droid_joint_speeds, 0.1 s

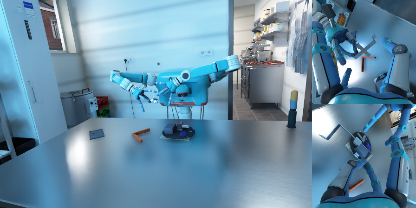R joints 89 78 -83 110 -35 39 -162, 472 -153 201, 11 82 -56, 98 0 18, 0, tips 0 -3 123, 75 0 122, 0 6 123, -83 0 119. L joints 106 46 -86 111 -77 23 -102, 420 -85 233, 10 -82 -56, -98 3 -22, 103, tips 0 58 123, 96 0 108, 0 -57 124, -92 0 112. Torso joints 329. Base. Camera 1599 291 483, -91 -32 -24, -31 95 -9

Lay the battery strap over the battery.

[-0.01, 0.00, 0.01, -0.01, 0.01, 0.01, -0.02, 1.00, 0.000, 0.000, 0.000, 0.000, 0.000, 0.000, 0.000, 0.000, 0.000, 0.000, 0.000, 0.000, 0.01, -0.09, -0.03, -0.06, -0.05, -0.02, 0.06, 0.18, 0.000, 0.000, 0.000, 0.000, 0.000, 0.000, 0.000, 0.000, 0.000, 0.000, 0.000, 0.000, 0.000, 0.000, 0.000, 0.00]
